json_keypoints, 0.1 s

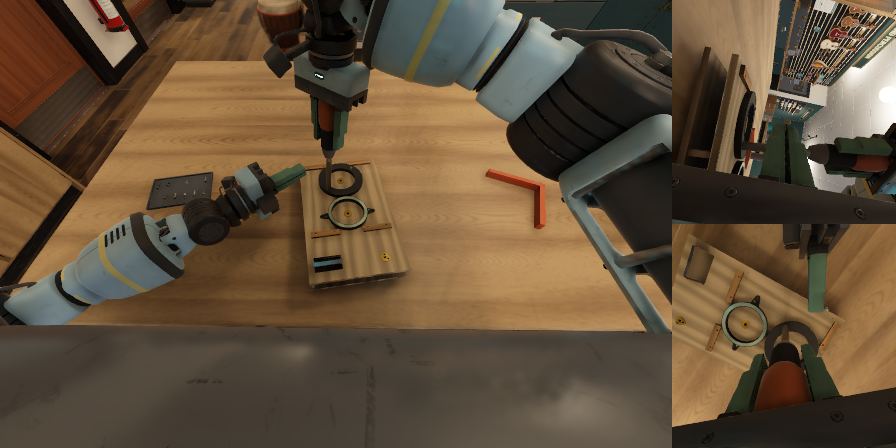R 559 18 185, -12 5 -99, 64 77 -4, 37. L 559 85 94, 62 -78 0, 0 0 100, 2. Base. Camera 200 0 473, 51 1 -86, 1 -100 0
{"right": {"points": [573.4, 11.8, 304.2, 540.7, -4.0, 186.3, 577.4, 39.7, 184.1]}, "left": {"points": [484.7, 179.0, 94.4, 559.3, 84.9, 105.0, 559.3, 85.0, 83.2]}, "base": [0.0, 0.0, 0.000]}

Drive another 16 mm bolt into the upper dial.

{"right": {"points": [577.0, 16.0, 298.2, 545.7, 0.7, 181.0, 576.2, 36.3, 177.6]}, "left": {"points": [485.9, 179.5, 93.4, 560.6, 85.5, 103.1, 560.6, 85.6, 83.1]}, "base": [0.1, 0.0, 0.000]}
